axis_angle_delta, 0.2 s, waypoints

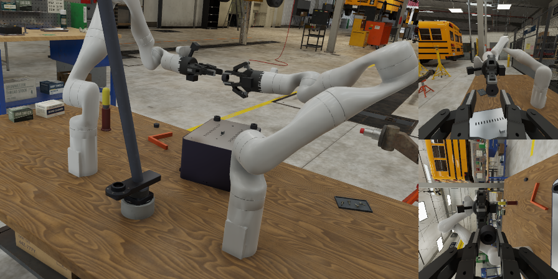R 461 2 361, 0 100 -9, 0 -9 -100, 27. L 470 81 369, 0 -100 0, -100 0 0, 43. Camera -730 -706 627, 79 51 -35, 57 -82 10

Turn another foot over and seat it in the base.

right position: -1.6 0.1 -1.2; rotation: -1.00 -0.01 0.00 8.2; gripper: 1.5
left position: 0.5 3.1 -0.8; rotation: 0.14 0.03 -0.99 0.3
